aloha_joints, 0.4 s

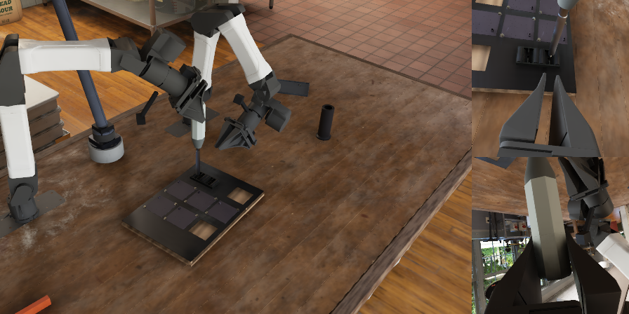R joints 60 5 90 33 90 0, 292 93 219, 40 67 -62, -86 51 -1, 34. L joints -10 9 134 53 32 71, 294 173 87, 0 -86 -51, -100 0 -1, 12. Camera 1034 -653 883, -51 62 -60, 75 66 4
[-0.177, 0.161, 2.333, 0.932, 0.555, 1.231, 0.16, 1.039, 0.086, 1.579, 0.576, 1.575, -0.005, 0.45]

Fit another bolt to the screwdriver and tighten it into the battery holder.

[-0.177, 0.161, 2.333, 0.932, 0.554, 1.231, 0.16, 1.039, 0.086, 1.601, 0.547, 1.575, 0.000, 0.32]
